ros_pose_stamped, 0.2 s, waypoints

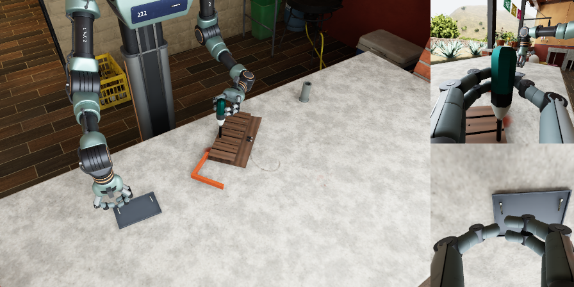R 547 -424 54, -1 3 -100, 12 99 3, 6, tips 0 -12 130, 12 11 131, -12 11 131. L 439 65 169, 50 -87 6, -87 -50 1, 27, tips 0 23 145, 12 -21 147, -12 -21 146. Base. Camera 1252 -496 964, -59 39 -70, 55 84 0
right_pose: {position: {x: 0.5469, y: -0.4244, z: 0.0542}, orientation: {x: -0.062, y: -0.998, z: -0.017, w: 0.004}}
right_gripper: {position: 0.0056}
right_thumb: {thumb_x: 0.0000, thumb_y: -0.0119, thumb_z: 0.1296}
right_index: {index_x: 0.0115, index_y: 0.0109, index_z: 0.1308}
right_middle: {middle_x: -0.0115, middle_y: 0.0107, middle_z: 0.1305}
left_pose: {position: {x: 0.4390, y: 0.0650, z: 0.1687}, orientation: {x: 0.596, y: -0.340, z: 0.627, w: 0.368}}
left_gripper: {position: 0.0270}
left_thumb: {thumb_x: 0.0000, thumb_y: 0.0228, thumb_z: 0.1449}
left_index: {index_x: 0.0115, index_y: -0.0211, index_z: 0.1466}
left_middle: {middle_x: -0.0115, middle_y: -0.0214, middle_z: 0.1460}
base: {forward: 0.0000, left: 0.0000, turn_left: 0.000}

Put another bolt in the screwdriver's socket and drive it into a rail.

right_pose: {position: {x: 0.5474, y: -0.4243, z: 0.0540}, orientation: {x: -0.062, y: -0.998, z: -0.017, w: 0.005}}
right_thumb: {thumb_x: 0.0000, thumb_y: -0.0120, thumb_z: 0.1295}
right_index: {index_x: 0.0115, index_y: 0.0110, index_z: 0.1307}
right_middle: {middle_x: -0.0115, middle_y: 0.0105, middle_z: 0.1308}
left_pose: {position: {x: 0.4379, y: 0.0661, z: 0.1632}, orientation: {x: 0.600, y: -0.342, z: 0.624, w: 0.366}}
left_gripper: {position: 0.0120}
left_thumb: {thumb_x: 0.0000, thumb_y: -0.0046, thumb_z: 0.1327}
left_index: {index_x: 0.0115, index_y: 0.0021, index_z: 0.1375}
left_middle: {middle_x: -0.0115, middle_y: -0.0015, middle_z: 0.1389}
